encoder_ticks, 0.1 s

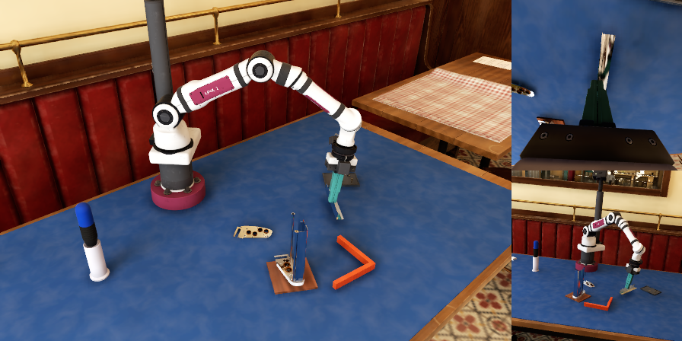R joints 3 56 70 -27 71 62, 481 -50 53, -11 -11 -99, 98 16 -13, 0. Camera 354 -1134 804, -8 85 -52, 100 9 0
2080,2684,2846,1741,2857,2752,0

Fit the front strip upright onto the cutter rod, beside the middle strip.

2080,2681,2845,1739,2863,2749,0
